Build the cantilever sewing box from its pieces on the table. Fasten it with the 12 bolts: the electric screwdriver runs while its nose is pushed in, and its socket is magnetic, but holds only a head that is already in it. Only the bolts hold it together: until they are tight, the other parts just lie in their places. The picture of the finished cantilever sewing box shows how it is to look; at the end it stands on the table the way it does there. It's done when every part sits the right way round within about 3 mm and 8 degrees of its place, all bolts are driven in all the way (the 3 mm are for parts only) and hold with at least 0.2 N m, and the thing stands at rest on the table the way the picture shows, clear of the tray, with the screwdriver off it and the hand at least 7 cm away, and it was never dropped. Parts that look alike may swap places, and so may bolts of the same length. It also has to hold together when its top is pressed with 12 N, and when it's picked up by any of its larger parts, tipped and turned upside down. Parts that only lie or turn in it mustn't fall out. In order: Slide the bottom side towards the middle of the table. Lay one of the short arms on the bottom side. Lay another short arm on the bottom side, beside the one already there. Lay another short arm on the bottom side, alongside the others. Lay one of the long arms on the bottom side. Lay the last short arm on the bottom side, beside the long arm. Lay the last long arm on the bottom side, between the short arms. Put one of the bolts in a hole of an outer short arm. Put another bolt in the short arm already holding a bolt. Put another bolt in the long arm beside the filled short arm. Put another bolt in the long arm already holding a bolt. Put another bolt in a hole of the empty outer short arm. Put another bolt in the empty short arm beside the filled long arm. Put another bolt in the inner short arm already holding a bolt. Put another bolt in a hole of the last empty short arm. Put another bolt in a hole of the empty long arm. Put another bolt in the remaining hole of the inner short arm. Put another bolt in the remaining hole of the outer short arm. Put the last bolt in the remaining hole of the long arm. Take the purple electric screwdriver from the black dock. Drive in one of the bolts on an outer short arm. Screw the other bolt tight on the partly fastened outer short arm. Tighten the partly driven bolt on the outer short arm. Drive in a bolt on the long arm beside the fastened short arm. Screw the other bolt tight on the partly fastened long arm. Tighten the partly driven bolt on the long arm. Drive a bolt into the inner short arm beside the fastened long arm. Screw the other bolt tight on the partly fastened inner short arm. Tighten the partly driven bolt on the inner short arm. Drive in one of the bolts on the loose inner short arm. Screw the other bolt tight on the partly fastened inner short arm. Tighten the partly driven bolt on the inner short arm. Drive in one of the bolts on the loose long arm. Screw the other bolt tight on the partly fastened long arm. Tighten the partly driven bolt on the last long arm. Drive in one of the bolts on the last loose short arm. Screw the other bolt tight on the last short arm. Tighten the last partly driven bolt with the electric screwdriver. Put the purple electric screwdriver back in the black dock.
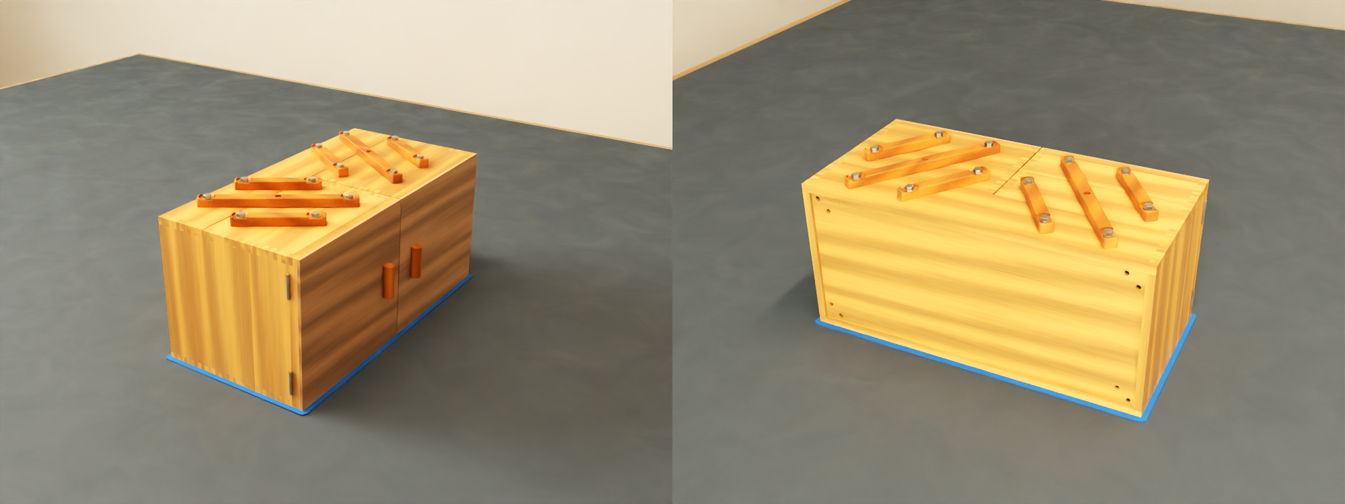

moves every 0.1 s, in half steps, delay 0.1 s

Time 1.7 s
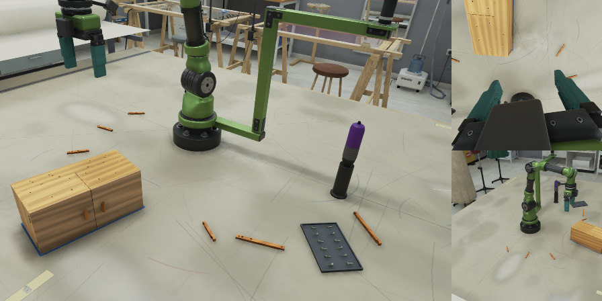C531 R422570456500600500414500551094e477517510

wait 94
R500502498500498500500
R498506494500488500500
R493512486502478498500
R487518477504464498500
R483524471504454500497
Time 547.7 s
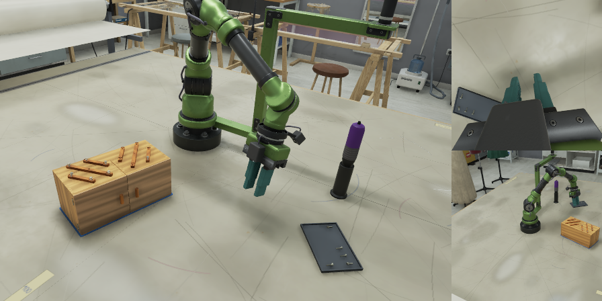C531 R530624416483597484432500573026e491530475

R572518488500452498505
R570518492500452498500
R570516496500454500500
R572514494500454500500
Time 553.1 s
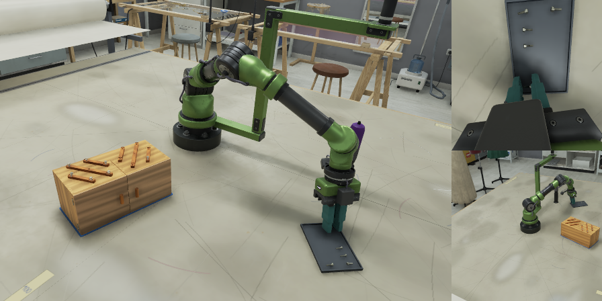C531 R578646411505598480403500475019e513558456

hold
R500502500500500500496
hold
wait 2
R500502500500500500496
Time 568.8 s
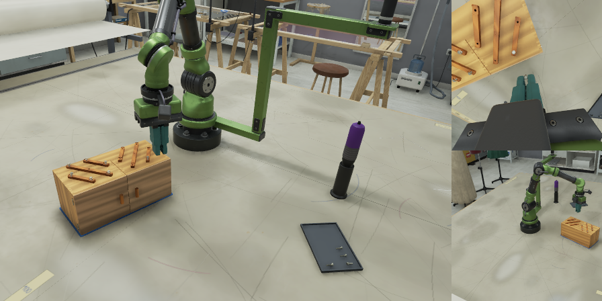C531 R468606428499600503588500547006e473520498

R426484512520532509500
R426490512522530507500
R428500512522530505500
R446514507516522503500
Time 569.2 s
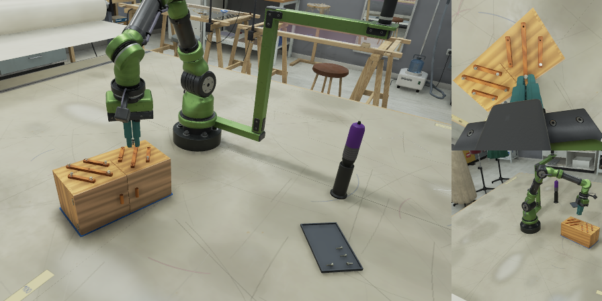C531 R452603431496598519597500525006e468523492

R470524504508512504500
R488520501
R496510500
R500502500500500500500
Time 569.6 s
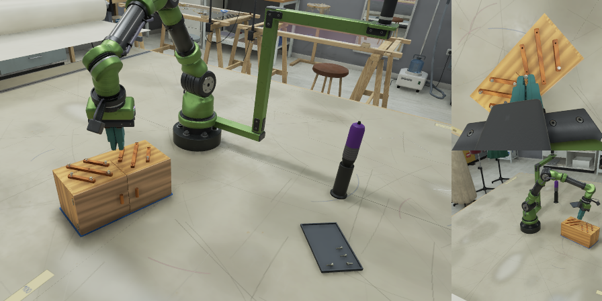C531 R445607432496596527599500514006e464526487

R500500500
hold
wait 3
R500502500
R502506498
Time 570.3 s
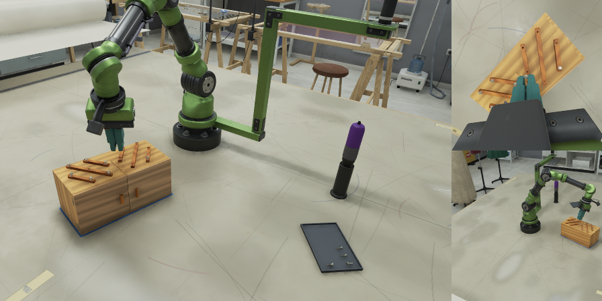C531 R444607432496596527599500514006e463527487

R502510498
R502512498
R500514500
R500514500
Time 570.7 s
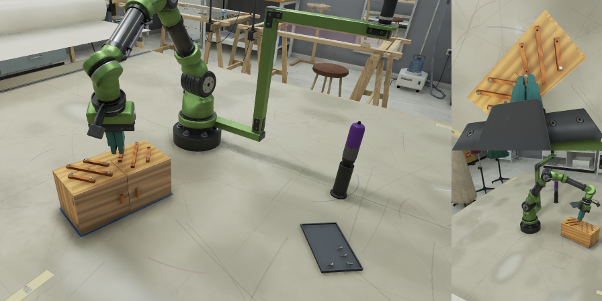C531 R445609431496596527599500514006e463527487

R500512500
R500510500
R500510502
R502510502
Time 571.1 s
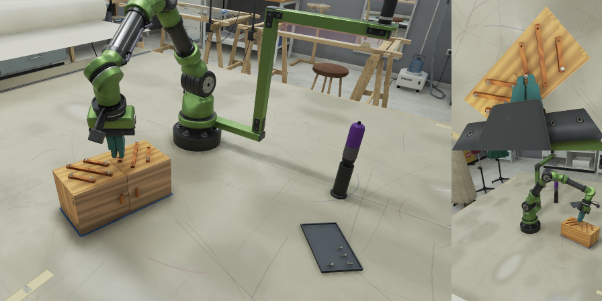C531 R445612431496596527599500514006e463528486

R500510500
R500508498
R500508500
R500506500
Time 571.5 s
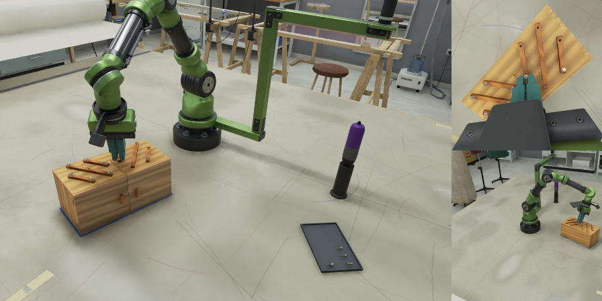C531 R445614431496596527599500514006e462528485

R498504500
R498502500
R500502500
R500502500
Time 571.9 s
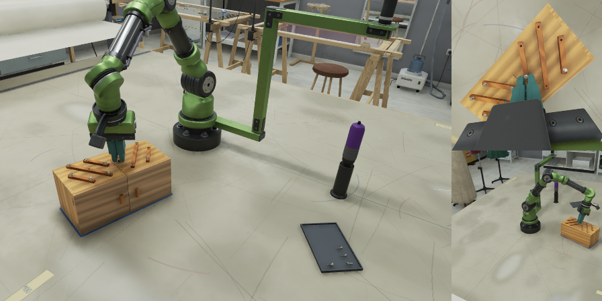C531 R445615431496596527599500514006e462528485

R500502500
R500502500
R500504500
hold
R500504502
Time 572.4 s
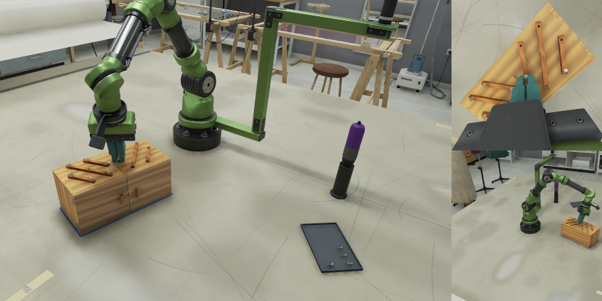C531 R445615431496596527599500514006e462528485

R498504502
R498504504
hold
R502500502
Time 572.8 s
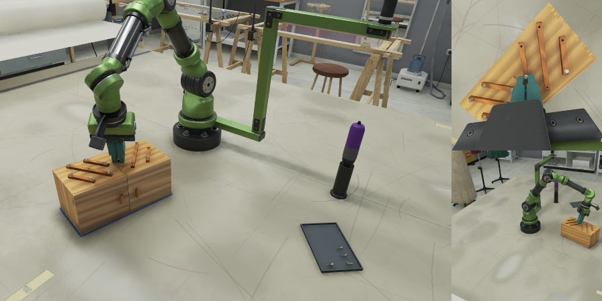C531 R444616432496596527599500514006e462528485

hold
R504500500
R502502498
hold
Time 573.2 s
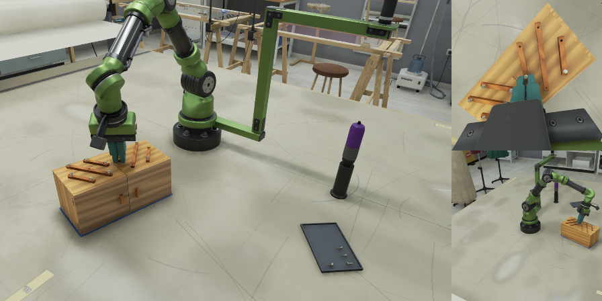C531 R445616432496596527599500514006e462528485

hold
R500502500
R498502502
R498504502
hold
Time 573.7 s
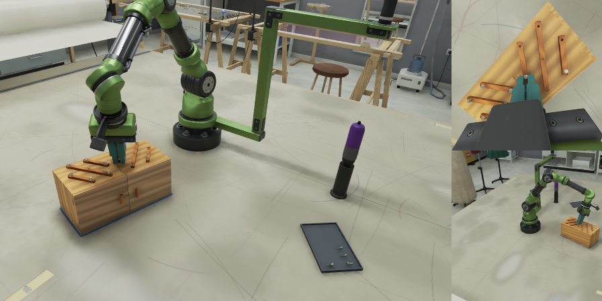C531 R445616432496596527599500514006e462528485

R500502500
R500502500e492504500
hold
R500502498
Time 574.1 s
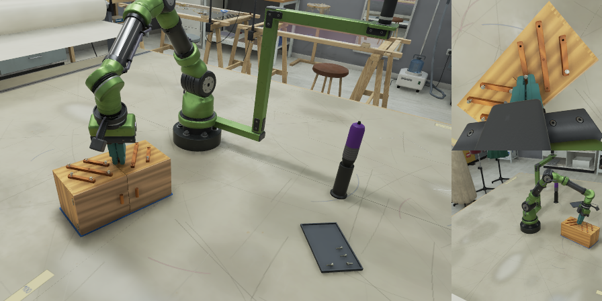C531 R445617432496596527599500514006e461529485

R502500498
hold
hold
hold
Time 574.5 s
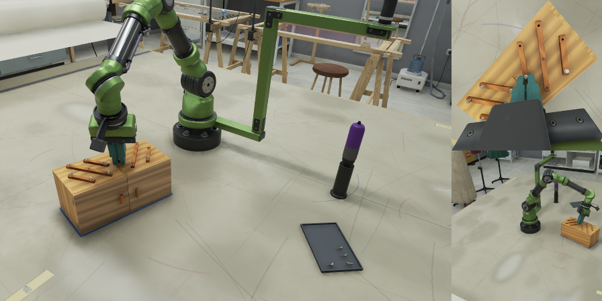C531 R445617431496596527599500514006e461529485

hold
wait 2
R500502500500500498514
R500502500500500498506
hold
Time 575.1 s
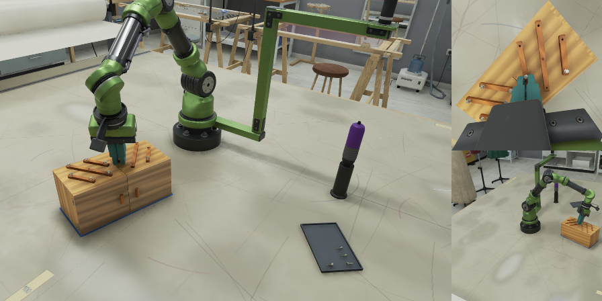C531 R445617431497596527599499514006e461529485

hold
hold
hold
hold
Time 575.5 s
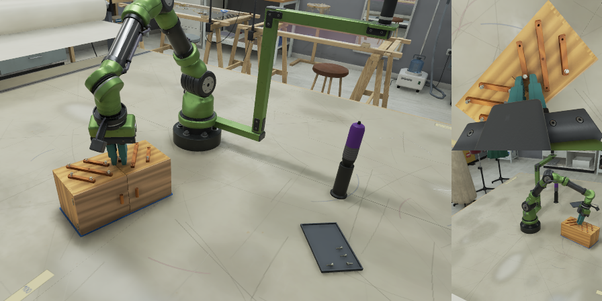C531 R445617431497596527599499514012e461529485

hold
hold
hold
hold
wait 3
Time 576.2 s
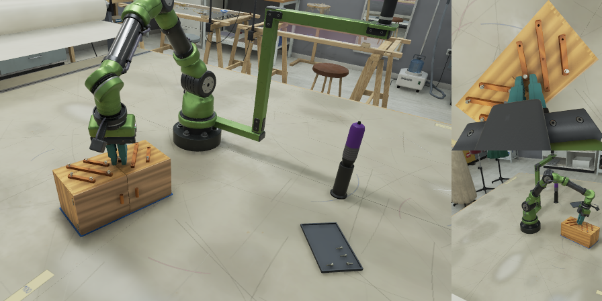C531 R445617431497596527599499514012e461529485

hold
hold
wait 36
R500494500
R500478502
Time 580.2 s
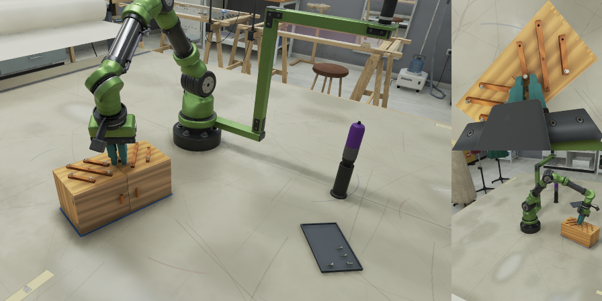C531 R445617431497596527599499514012e461529485

R506458502500496500500
R518440501500488502500
R532438494500476500505
R549460487502466500500
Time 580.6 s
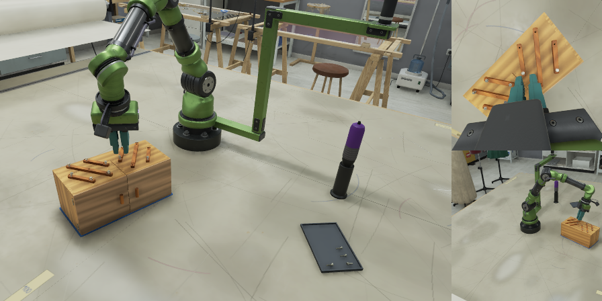C531 R447607432494596527598500520012e464526487

R559488481502458500503
R563508477502456500500
R559516477502456502500
R561516477502456502500
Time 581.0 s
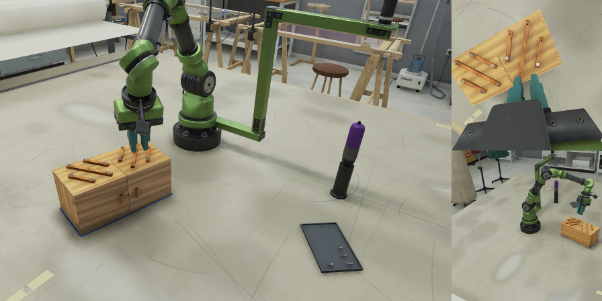C531 R460605427486596525587500549015e468525487

R561514475500456500500
R563516475500456500500e509508482
R561516475500454500504
R561518475502454500500
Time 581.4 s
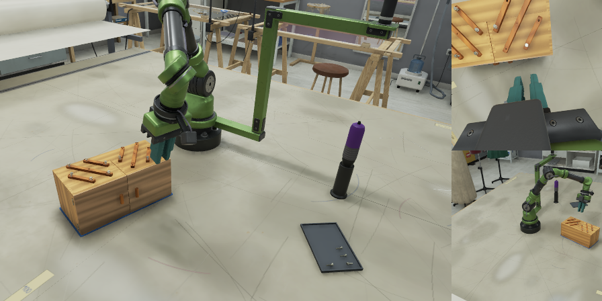C531 R473608422478595520567500575015e472526483

R563516473500456502505
R565516475500456502500
R565514477500456500500
R563516477500456500500
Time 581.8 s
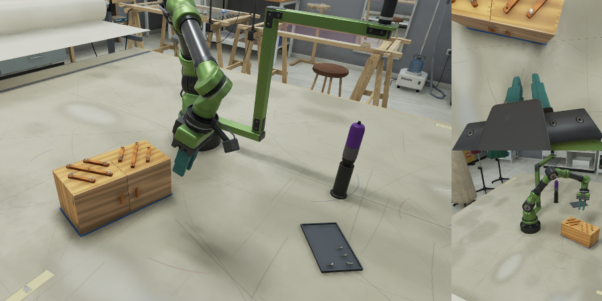C531 R486612417471595512538500592020e475529478

R563516475500456500500
R565516475500456502505
R565516475500456502503e519518473
R567516473500456500500
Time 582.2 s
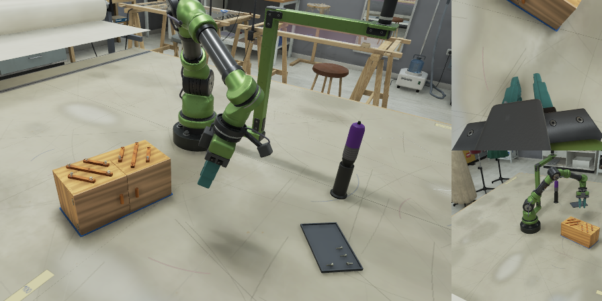C531 R500615412468595502506500600025e480532473

R565514473500456500500
R565514475498454500500
R565516475498454500500
R567516473498456500503
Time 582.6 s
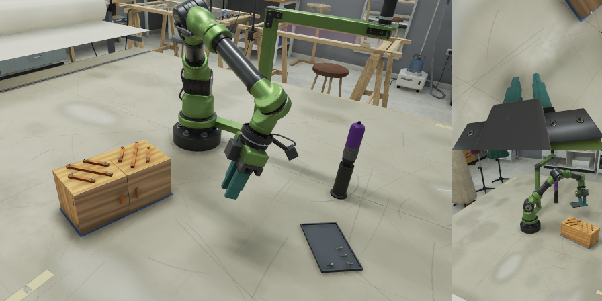C531 R514619406469595491473500596023e485536468

R567518471500456502504
R567518473500456502500
R567516477498456500504e521524479
R565516479498456500500
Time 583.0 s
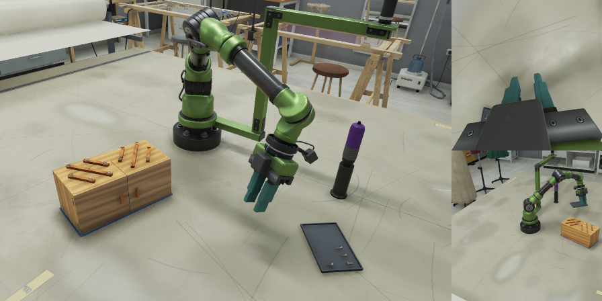C531 R528622400472594481444499583028e492541463

R567516479498454500500
R569516476498454500500
R571514472498456500500
R571514472498456500505
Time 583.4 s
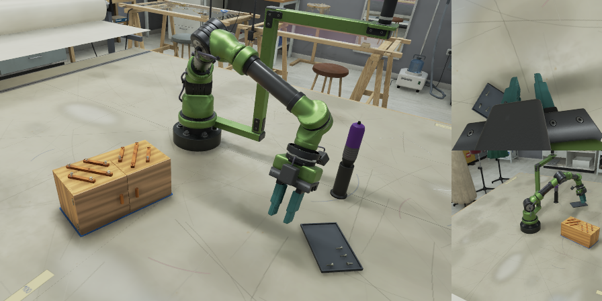C531 R543626395479594472419500559028e497546459

R571512474498456500504
R571514476498456500500
R569514476498456500500
R569516476498454500500e525540483
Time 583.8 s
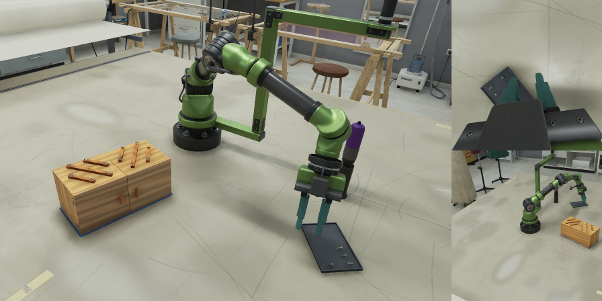C531 R558629390489593466405500530032e504553456

R571516478498454500500
R571516478498456498505
R571520480498458498503
R565534483498460500500
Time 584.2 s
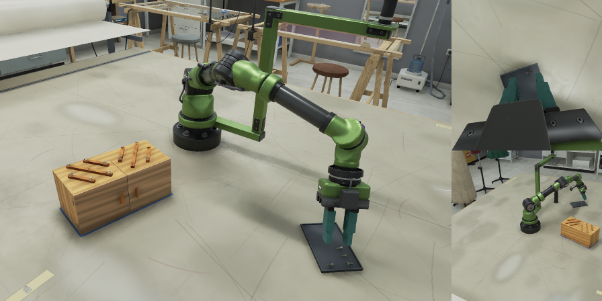C531 R573632385501593463400500497032e511562453

R553542485498466500500
R532544492500480498500
R516536497500492498500
R506518500
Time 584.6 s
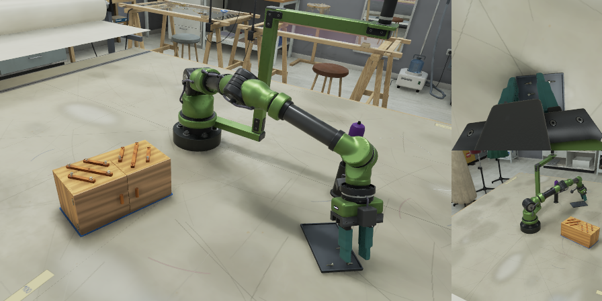C531 R582641383509593464403500478035e518572452

hold
hold
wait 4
R500502500
hold
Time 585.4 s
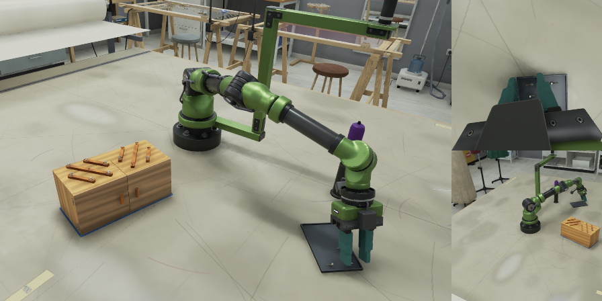C531 R583642383509593464403501477035e518574452

hold
hold
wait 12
R500500500500498500496
R498500498500496500500
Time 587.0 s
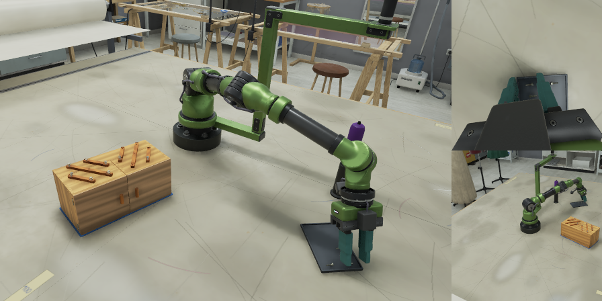C531 R583642383509593464403500477035e518574452

R498502496500494500500
R498502496
R498504498500498500496
R498504500
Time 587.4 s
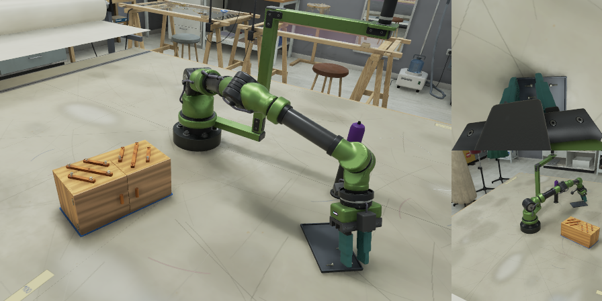C531 R582642382510593464403500474027e518574451

R500506500500500500496
R500504500
R500504500500500500497
R498506500
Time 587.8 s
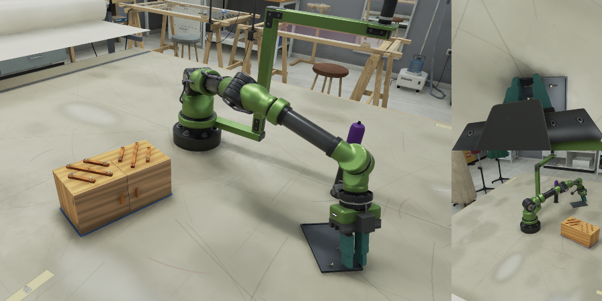C531 R582643382510593464403501474020e517574451

R498508500
R498508500
hold
R498504500
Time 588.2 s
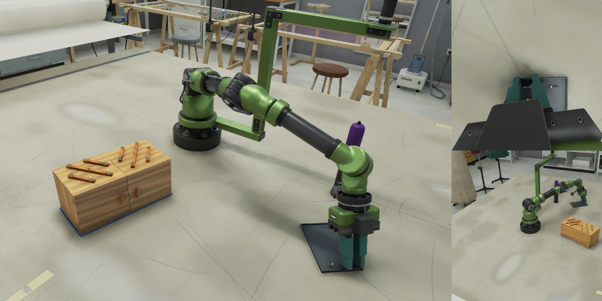C531 R582645382510593464403501474020e517575451

R500504500
R500504498
R502504500
hold
R500504500500500500496
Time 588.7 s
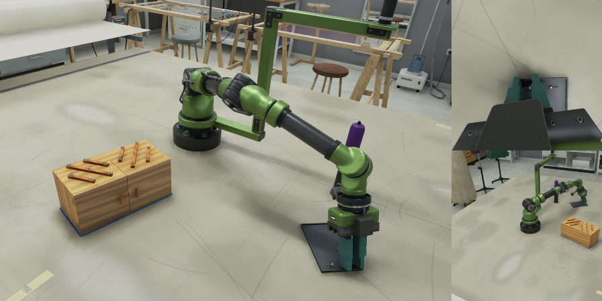C531 R582645382510593464403500474020e517575451

hold
hold
hold
R502504502500500500496
hold
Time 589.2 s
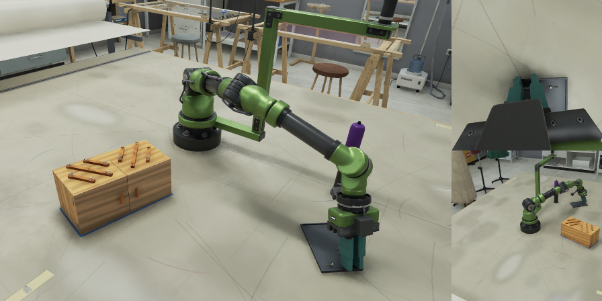C531 R582645382510593464403500474016e517575451

hold
hold
R500504500500500500496
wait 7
R500502502
R498494508500498500500
R493484514500496500500
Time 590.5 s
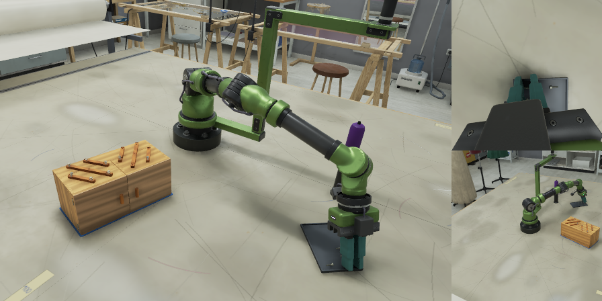C531 R582645382510593464403500474014e517575451

R484478533500492500500e458458496
R473480553502488500500
R467488566502484500500
R466498572502482500500
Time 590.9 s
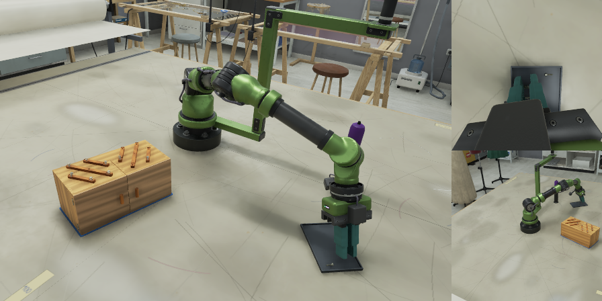C531 R579642389512592464405500469014e509566450

R466504572500482500500
R465504566500484500500
R472510547502488502500
R483516529e480496499
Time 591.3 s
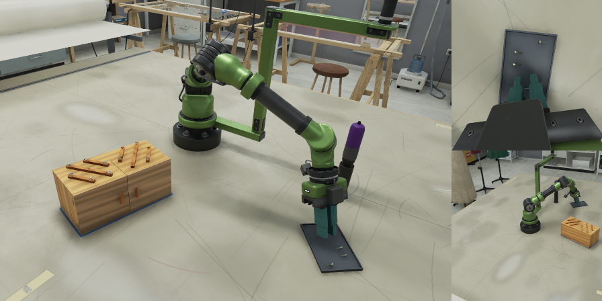C531 R571642404517592466410500457014e498555453

R491514512502498500500
R496510504500498500500
R498506498
R500506500
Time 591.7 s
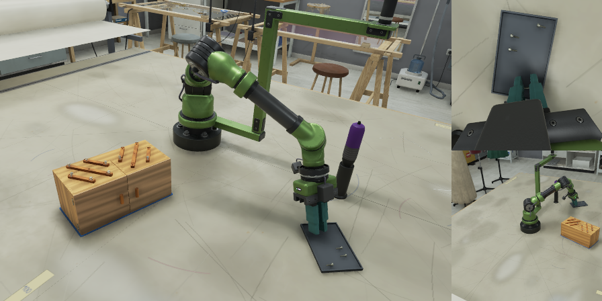C531 R569644408518593467411500454014e495555453

hold
R502504500
hold
R500502500500500500514
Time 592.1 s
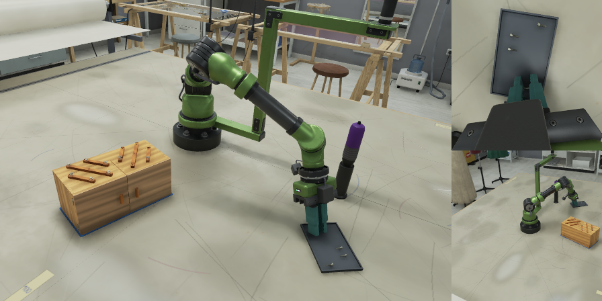C531 R569645408517593467411500454014e495555452

R498502500500500500507
hold
hold
R498502498500500500496
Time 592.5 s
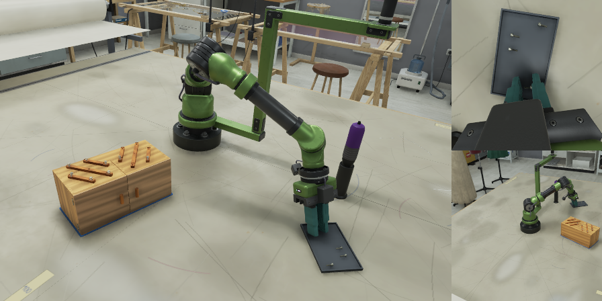C531 R569645408518593467411500454028e495555453

hold
hold
hold
hold
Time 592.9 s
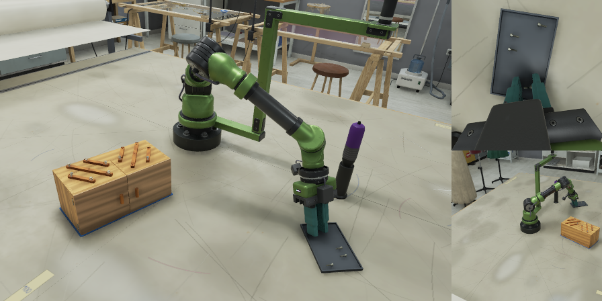C531 R569645408518593467411500454022e495555453

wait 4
R500502500500500500503
R500502500500500500503
R500502500500500500503
R498502500500502500496
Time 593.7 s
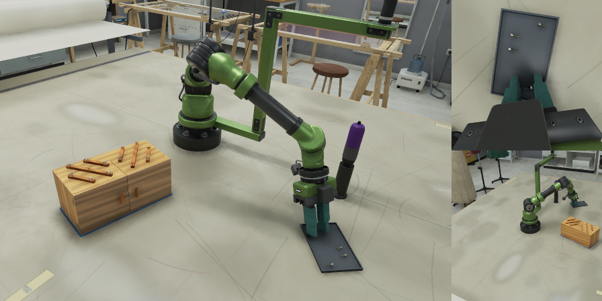C531 R569645408518593467411500453027e495555452

hold
R500502500
R500498500502500500506
R500486500504504502500
